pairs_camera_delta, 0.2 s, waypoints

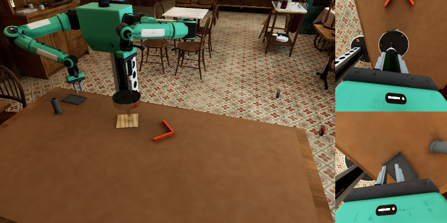R -611 -144 1522, 6 86 51, -74 38 -55, 24. L -211 -220 1190, -2 80 60, -48 52 -71, 33. Base. Camera 864, 0 -81 -59

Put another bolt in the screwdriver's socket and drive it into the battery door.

R: position x=-18 y=+10 z=+35 rotation rx=+4.4 ry=-2.2 rz=+2.4 | L: position x=+1 y=+6 z=+5 rotation rx=-0.2 ry=+0.1 rz=-0.1 grip=-32 | base forward=+0 left=+0 turn_left=+0.0
